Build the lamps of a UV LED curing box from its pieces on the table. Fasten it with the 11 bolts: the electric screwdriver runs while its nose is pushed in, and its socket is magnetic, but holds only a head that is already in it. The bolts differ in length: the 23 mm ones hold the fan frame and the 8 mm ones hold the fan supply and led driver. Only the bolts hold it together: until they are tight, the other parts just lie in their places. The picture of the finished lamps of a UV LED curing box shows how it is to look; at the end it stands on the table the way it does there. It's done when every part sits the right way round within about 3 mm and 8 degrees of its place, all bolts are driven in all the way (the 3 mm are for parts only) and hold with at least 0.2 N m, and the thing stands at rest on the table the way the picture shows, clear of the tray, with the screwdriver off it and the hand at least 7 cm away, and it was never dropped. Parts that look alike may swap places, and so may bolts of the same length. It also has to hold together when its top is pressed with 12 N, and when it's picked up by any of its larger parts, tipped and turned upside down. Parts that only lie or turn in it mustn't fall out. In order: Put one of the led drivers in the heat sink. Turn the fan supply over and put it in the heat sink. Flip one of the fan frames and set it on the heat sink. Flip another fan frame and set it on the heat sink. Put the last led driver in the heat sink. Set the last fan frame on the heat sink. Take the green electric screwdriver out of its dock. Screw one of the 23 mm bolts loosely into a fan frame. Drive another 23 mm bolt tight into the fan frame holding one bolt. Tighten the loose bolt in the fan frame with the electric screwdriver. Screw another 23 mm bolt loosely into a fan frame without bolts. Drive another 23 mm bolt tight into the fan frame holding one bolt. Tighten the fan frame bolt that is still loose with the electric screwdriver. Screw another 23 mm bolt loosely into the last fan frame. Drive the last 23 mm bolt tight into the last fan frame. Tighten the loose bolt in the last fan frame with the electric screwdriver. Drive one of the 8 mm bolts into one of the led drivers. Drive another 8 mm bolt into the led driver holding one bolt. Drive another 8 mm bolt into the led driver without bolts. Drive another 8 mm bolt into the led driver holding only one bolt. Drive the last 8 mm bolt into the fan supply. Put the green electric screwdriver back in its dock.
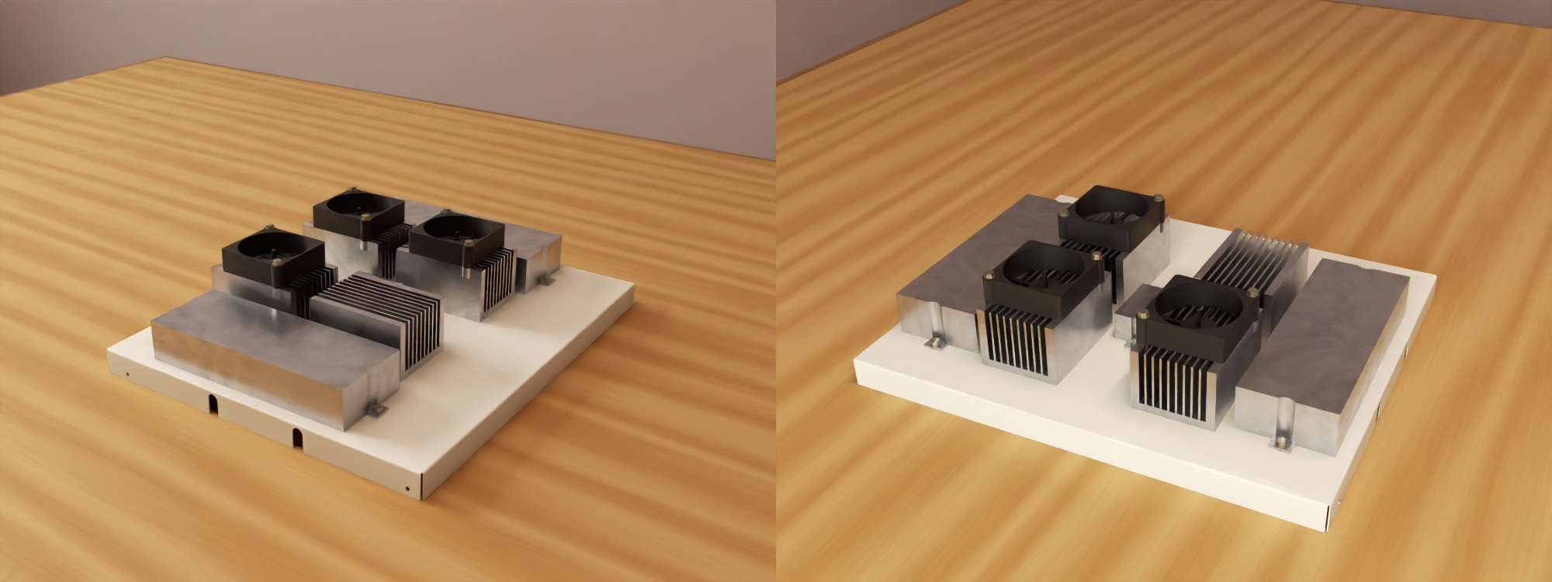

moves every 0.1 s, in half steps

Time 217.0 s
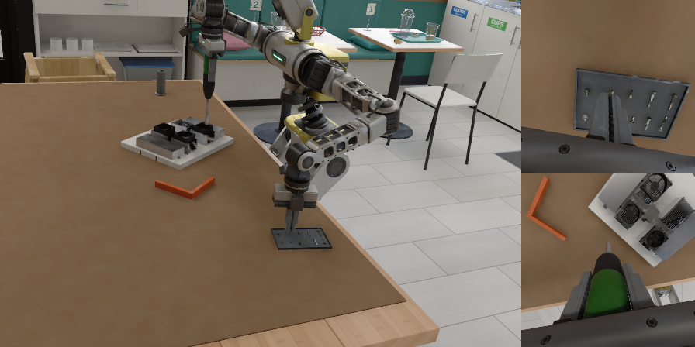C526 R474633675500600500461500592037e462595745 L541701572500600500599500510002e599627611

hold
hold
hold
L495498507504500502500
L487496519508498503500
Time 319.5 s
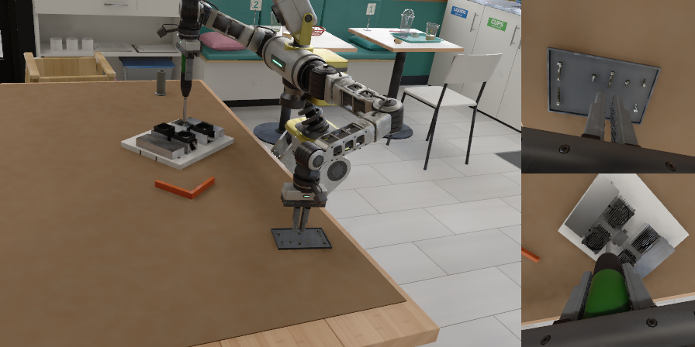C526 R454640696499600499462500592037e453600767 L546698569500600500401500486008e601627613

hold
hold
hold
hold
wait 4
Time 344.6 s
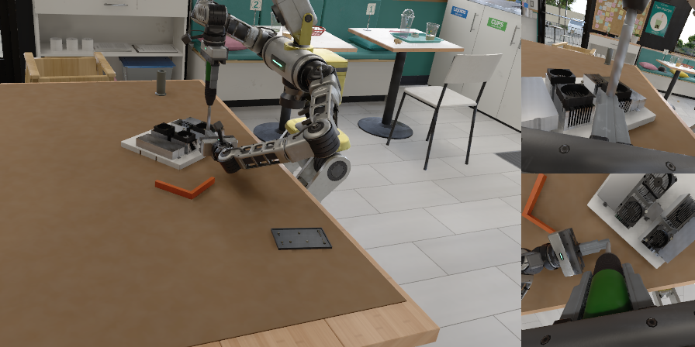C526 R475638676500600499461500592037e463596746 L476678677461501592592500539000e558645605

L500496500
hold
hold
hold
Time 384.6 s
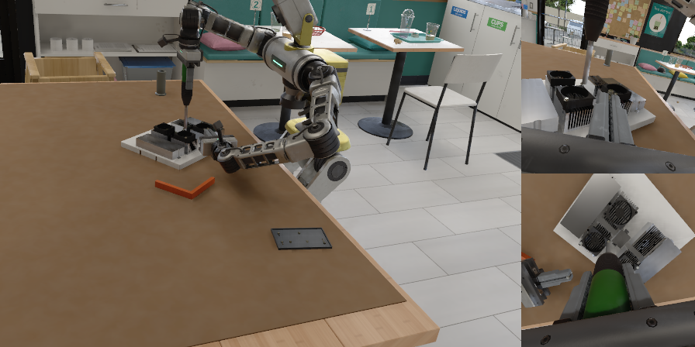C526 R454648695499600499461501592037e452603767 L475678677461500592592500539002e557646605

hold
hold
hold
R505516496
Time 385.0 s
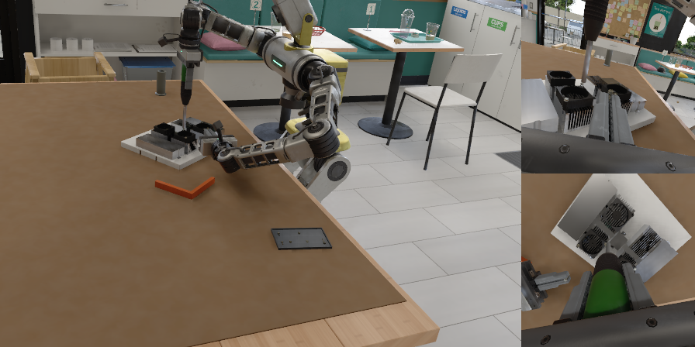C526 R454648696499600501461498592037e452603767 L475678677461500592592500539002e557646605

R500514494
R495508497
R496502501
R500494503
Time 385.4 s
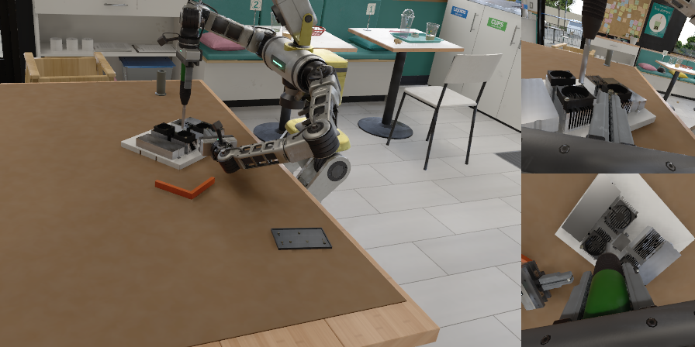C526 R454647696497600499461500592037e452603768 L475678677461500592592500539002e557646605

R503492500
R502490499
R501488502
hold
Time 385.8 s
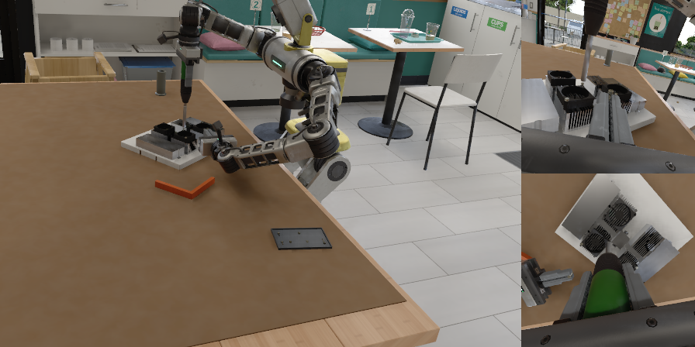C526 R454645696499600499461500592037e452602767 L475678677461500592592500539002e557646605

R500496500
hold
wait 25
R500500500
R500502500
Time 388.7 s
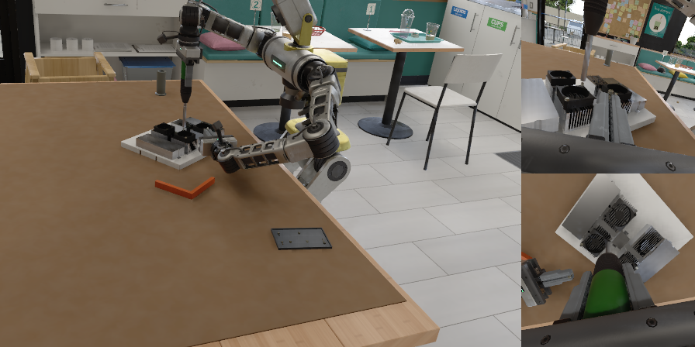C526 R454646696499600499461500592037e452602767 L475678677461500592592500539002e557646605

R500506500
R500508500
R500510500
R500510500
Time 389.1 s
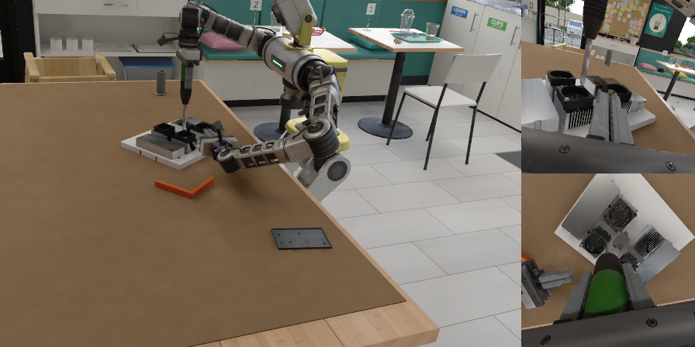C526 R454647696499600499461500592037e452603767 L475678677461500592592500539002e557646605

R498512501
R498512501
hold
R497510500
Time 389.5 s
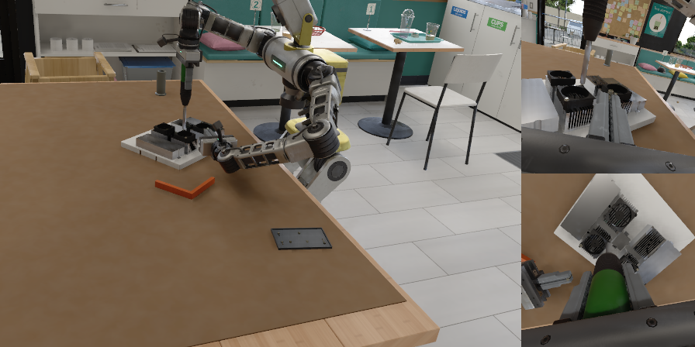C526 R454648696499600499461500592037e452603768 L475678677461500592592500539002e557646605

R499508498
hold
hold
R501508502
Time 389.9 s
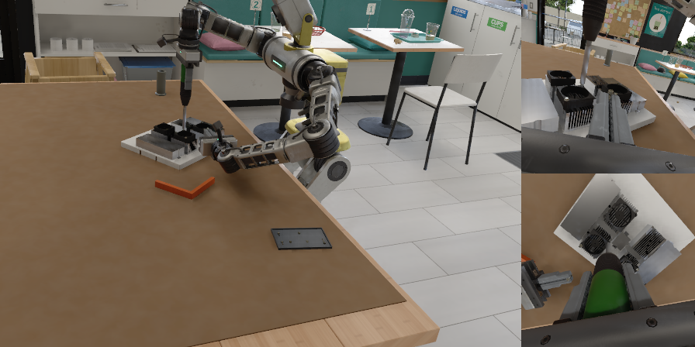C526 R454648696499600499461500592037e452603767 L475678677461500592592500539002e557646605

hold
R498508501
R497508503
hold
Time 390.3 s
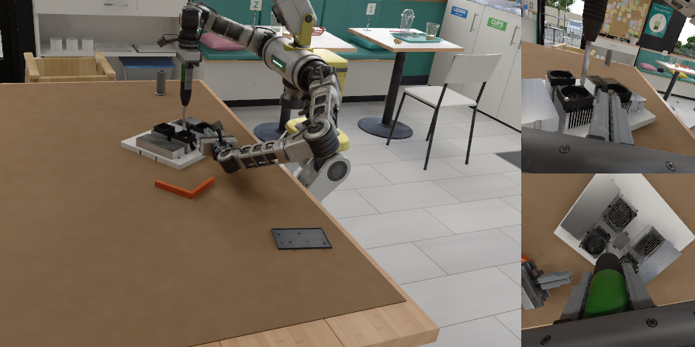C526 R454648696499600499461501592037e452603768 L475678677461500592592500539002e557646605

hold
hold
hold
hold
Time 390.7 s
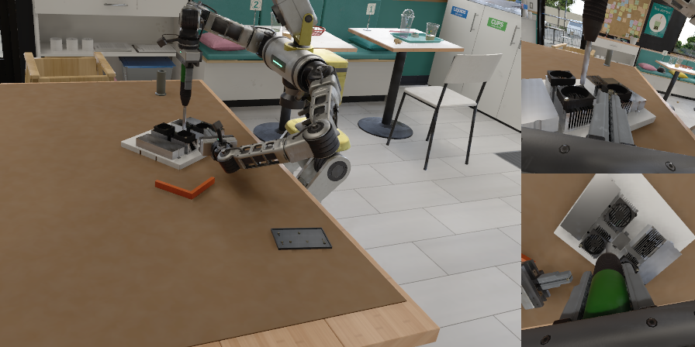C526 R454648696499600499461501592037e452604768 L475678677461500592592500539002e557646605

R500510500
hold
hold
hold
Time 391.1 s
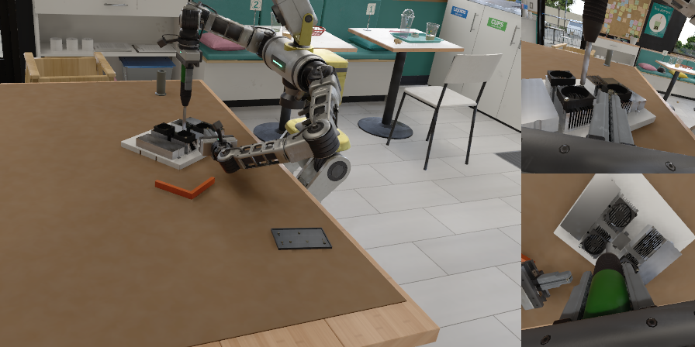C526 R454648696499600499461501592037e452604768 L475678677461500592592500539002e557646605

hold
hold
hold
hold
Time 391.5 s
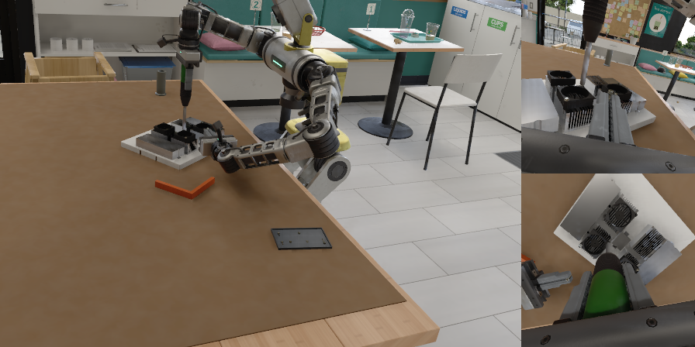C526 R454648696499600499461501592037e452604768 L475678677461500592592500539002e557646605

R499508498
hold
hold
hold
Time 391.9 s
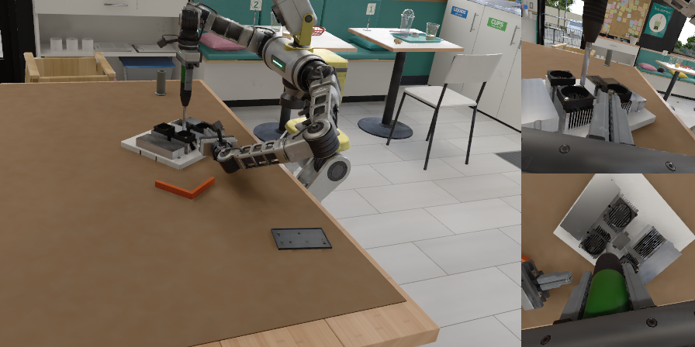C526 R454648696499600499461500592037e452604767 L475678677461500592592500539002e557646605

R498510501
hold
hold
hold
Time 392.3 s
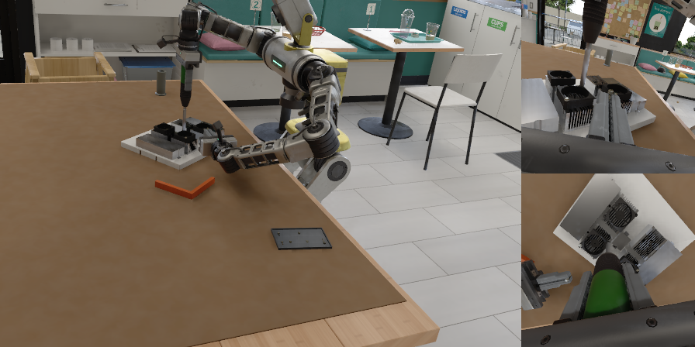C526 R454649696499600499461500592037e452604768 L475678677461500592592500539002e557646605

hold
R499506498
hold
hold
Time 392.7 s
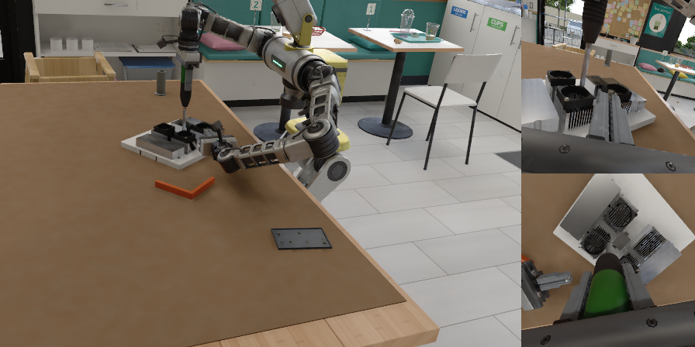C526 R454649696499600500461500592037e452604767 L475678677461500592592500539002e557646605

R500508500
hold
hold
hold
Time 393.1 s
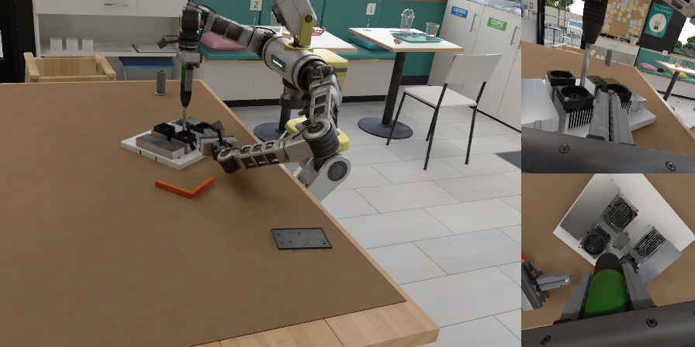C526 R454649696499600499461500592037e452604767 L475678677461500592592500539002e557646605

hold
hold
hold
hold
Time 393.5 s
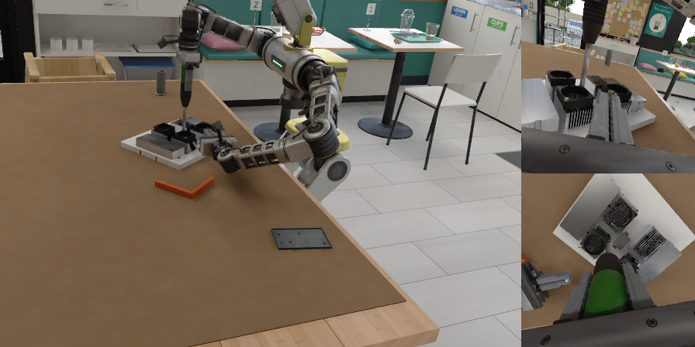C526 R454649696499600499461500592037e452604767 L475678677461500592592500539002e557646605

hold
hold
hold
hold
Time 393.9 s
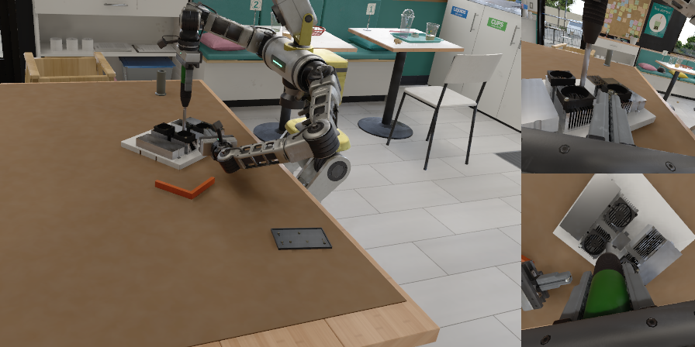C526 R454649696499600499461500592037e452604767 L475678677461500592592500539002e557646605

R499504498
R499502498
R500496500
R500490500
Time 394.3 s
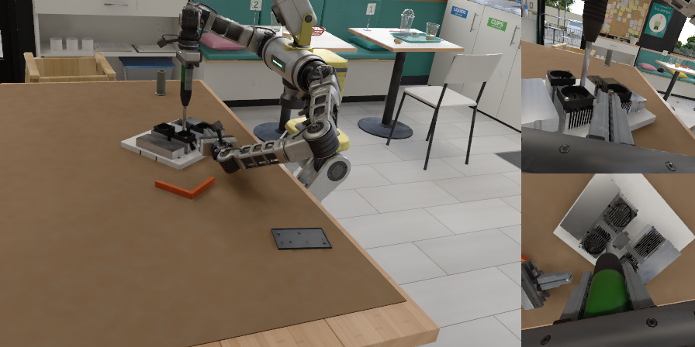C526 R454648696499600500461500592037e452604767 L475678677461500592592500539002e557646605

R506480492
R517464480
R535456464
R548454451
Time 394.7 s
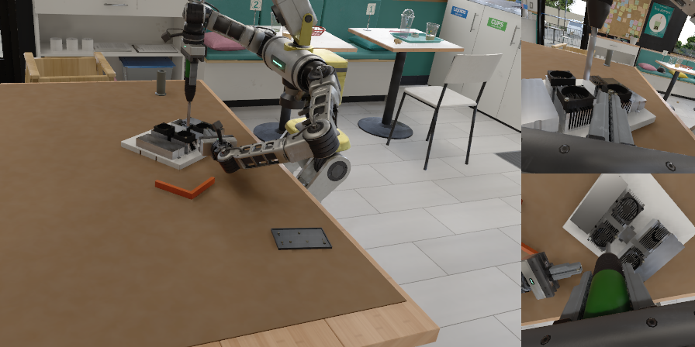C526 R459641690499600500461500592037e454600763 L475678677461500592592500539002e557646605

R552452444
R555452442e539466438
R551462448
R543476458
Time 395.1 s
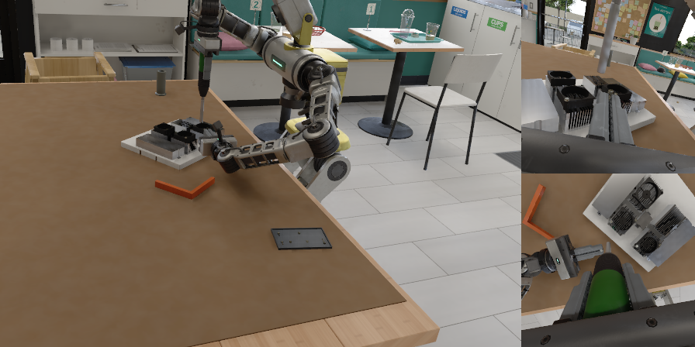C526 R471632678499600500461500592037e462594749 L475678677461500592592500539002e557646605

R527490474
R514500485
hold
hold
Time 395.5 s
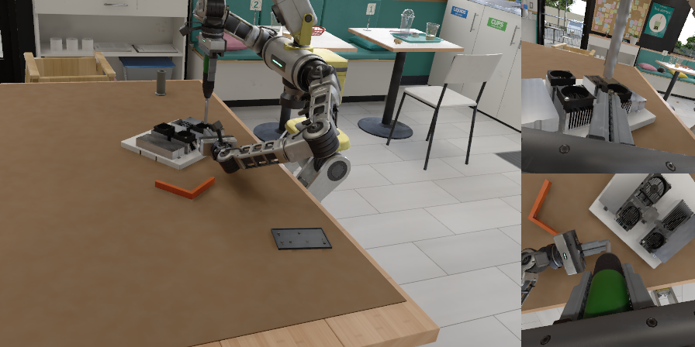C526 R473632675499600499461500592037e465594745 L475678677461500592592500539002e557646605

hold
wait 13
R503500500
R506502500
R506506500
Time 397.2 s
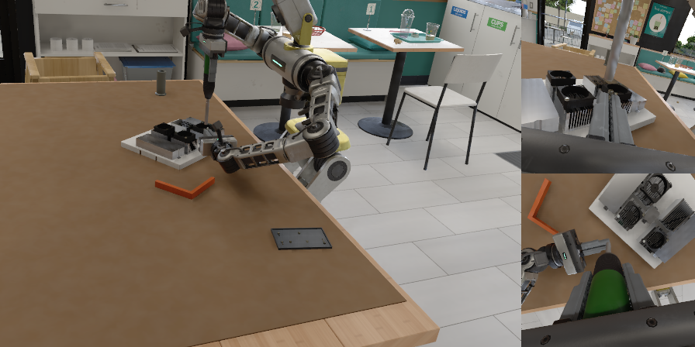C526 R474633675499600499461500592037e464594745 L475678677461500592592500539002e557646605

R507512502
R507514505502500499500
R505512503
R503510500
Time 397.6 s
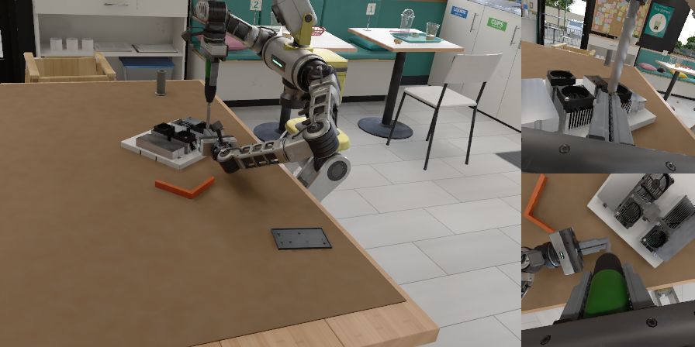C526 R475636676499600500461500592037e463595746 L475678677461500592592500539002e557646605

R500510500
R500512500
R500512500 L498494501
R500510500
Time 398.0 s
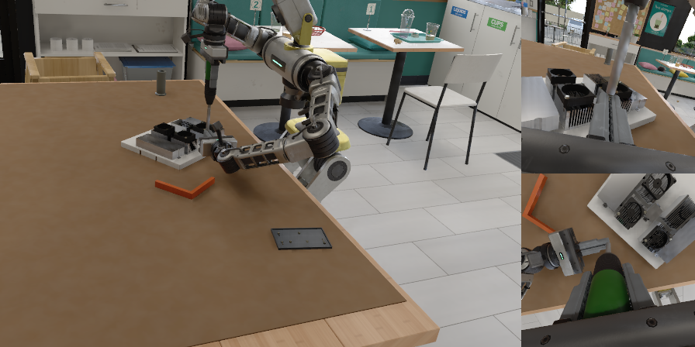C526 R475638676499600500461500592037e463596746 L475678677461501592592500539001e557646605

hold
hold
hold
hold
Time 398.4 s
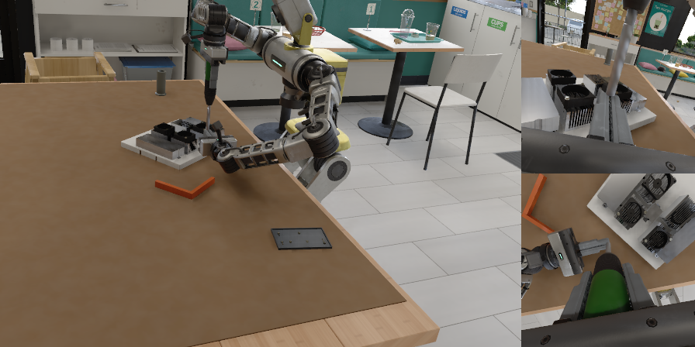C526 R475638676499600500461500592037e463596746 L475678677461501592592500539001e557646605

hold
hold
L500496500
hold
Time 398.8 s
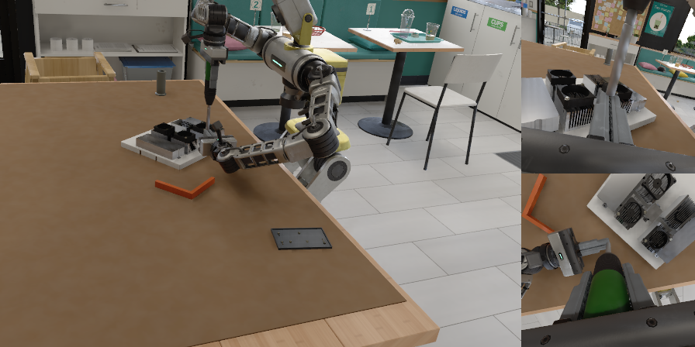C526 R475638676499600500461500592037e463596746 L475678677462501592592500538002e557646605

R501500502
R503498500
R503498500
R500498500
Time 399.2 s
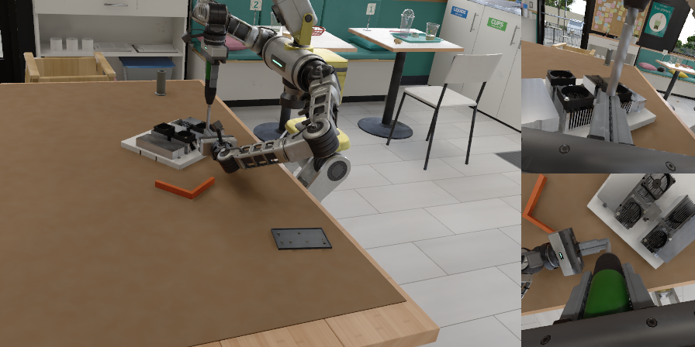C526 R475637676499600500461500592037e463596746 L475678677461500592592500539001e557646605

R500500500
L500500500500500500490
hold
hold
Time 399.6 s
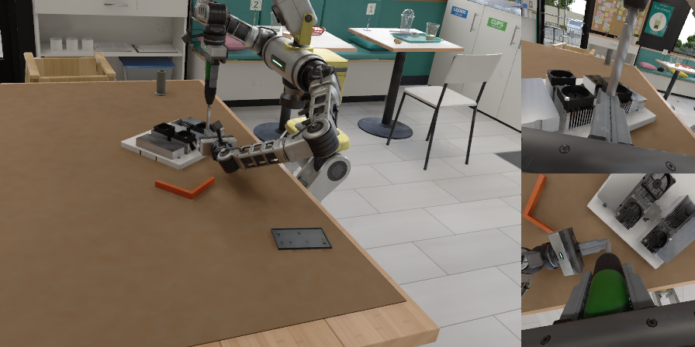C526 R475637676499600500461500592037e463596746 L475678677462501592592500538000e557646605

L500498500
hold
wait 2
L500498500503500500508
hold
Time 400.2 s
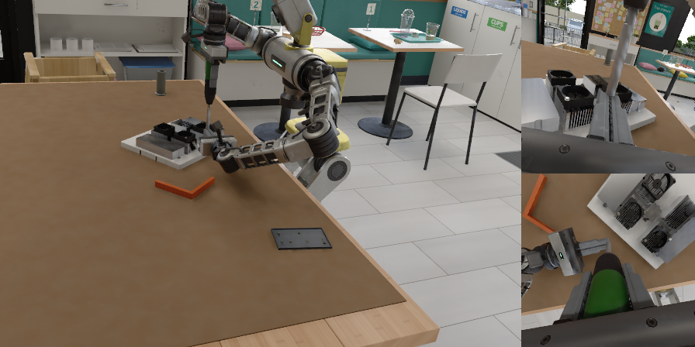C526 R475637676499600500461500592037e463596746 L475678677461500592592500539002e557646605

hold
hold
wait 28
L500500500500500500515
L500500500500500500511
